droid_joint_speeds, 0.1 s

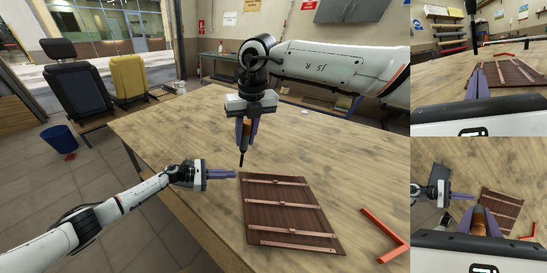R joints 108 11 -96 73 -79 94 47, 524 -44 1039, 9 -7 -99, 25 -96 9, 30. L joints 31 24 -49 69 -45 46 -103, 530 -29 842, 24 -97 -8, -97 -24 0, 2. Torso joints 356. Base. Camera 154 17 1337, 77 15 -62, 20 -98 0

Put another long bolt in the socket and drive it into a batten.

[-0.25, 0.00, 0.01, -0.22, 0.05, -0.14, -0.20, 1.00, 0.00, 0.00, 0.00, 0.01, 0.00, -0.01, 0.00, 1.00, 0.000, 0.000, 0.000, 0.00]
